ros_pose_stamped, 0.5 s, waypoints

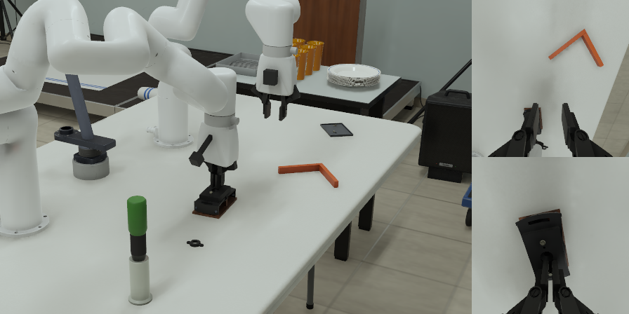R 401 8 74, -3 1 -100, -100 9 3, 5. L 462 206 209, 0 0 -100, 100 8 0, 34. Camera 1199 -1410 786, -43 82 -37, 88 47 2
right_pose: {position: {x: 0.4008, y: 0.0079, z: 0.0738}, orientation: {x: 0.675, y: -0.737, z: -0.014, w: 0.009}}
right_gripper: {position: 0.0051}
left_pose: {position: {x: 0.4623, y: 0.2059, z: 0.2094}, orientation: {x: -0.677, y: -0.736, z: 0.000, w: 0.002}}
left_gripper: {position: 0.0340}

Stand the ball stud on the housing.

right_gripper: {position: 0.0201}
left_pose: {position: {x: 0.4624, y: 0.2058, z: 0.2095}, orientation: {x: -0.677, y: -0.736, z: 0.000, w: 0.002}}
